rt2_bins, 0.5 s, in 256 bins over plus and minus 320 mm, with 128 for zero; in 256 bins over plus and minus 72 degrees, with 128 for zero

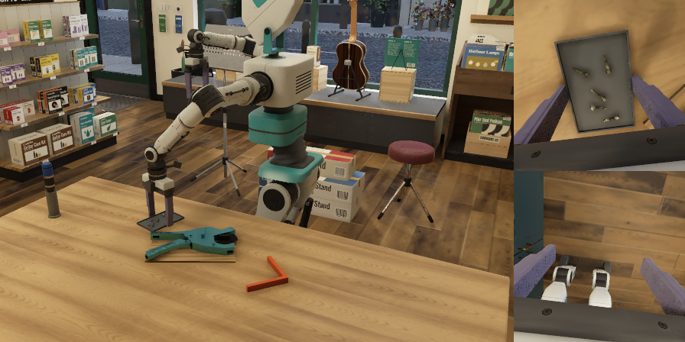R 486 -63 335, 0 0 -100, -1 -100 0, 128. L 258 560 15, 0 0 -100, -96 27 0, 96. Base. Camera -783 1871 868, 41 -83 -37, -89 -45 1

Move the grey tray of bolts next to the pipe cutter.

0 128 128 128 128 128 128 0 128 128 126 128 128 128 40 128 128 128
